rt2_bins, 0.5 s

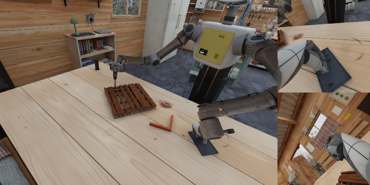R 728 -255 235, 0 98 21, 93 -7 36, 0, tips 25 83 120, 26 84 99, 6 43 73, -12 36 67. L 523 344 18, -23 23 -95, 52 85 9, 0, tips 18 -41 122, 19 -60 124, 7 -47 80, -11 -44 71. Base. Camera 1104 475 605, -50 -65 -57, -83 55 9

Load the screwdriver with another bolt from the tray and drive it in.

0 128 128 128 128 128 128 254 128 128 128 128 128 128 128 128 128 128 128 128 119 132 123 129 128 125 255 128 128 128 128 128 128 128 128 128 128 128 128 128 128 128
